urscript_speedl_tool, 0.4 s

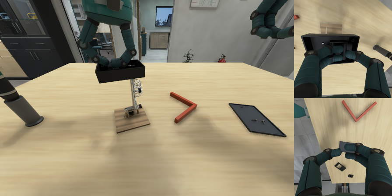R 255 16 229, 2 100 -1, 1 1 100, 6, tips 0 -12 129, 12 11 131, -12 11 131. L -90 77 250, -16 99 -5, -93 -16 -32, 3, tips 0 13 130, 12 -7 131, -12 -7 131. Base. Head 0 35. Camera 273, 0 57 82, 100 0 0

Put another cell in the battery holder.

speedl(in_tool([0.000, 0.000, 0.000, 0.00, 0.00, 0.00]), a=5) # right
rq_move(243) # right
set_thumb([0.000, 0.000, 0.000]) # right
set_index([0.000, 0.000, 0.000]) # right
set_middle([0.000, 0.000, 0.000]) # right
speedl(in_tool([0.000, 0.000, 0.000, 0.00, 0.00, 0.00]), a=5) # left
rq_move(238) # left
set_thumb([0.000, 0.001, 0.000]) # left
set_index([0.000, -0.013, 0.001]) # left
set_middle([0.000, -0.013, 0.001]) # left
set_base([0.000, 0.000, 0.000])
set_head([0.00, 0.00])
